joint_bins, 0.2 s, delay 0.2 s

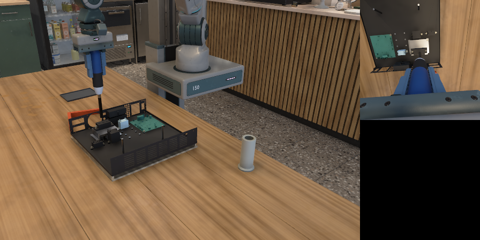R joints 51 29 -31 97 17 59 -89, 200 -495 997, 0 0 -100, 2 -100 0, 32. Torso joints 501. Base. Camera 1146 -868 1304, -72 54 -43, 59 81 0

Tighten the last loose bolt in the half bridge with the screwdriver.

133 136 130 118 131 131 126 51 128 128 128 128
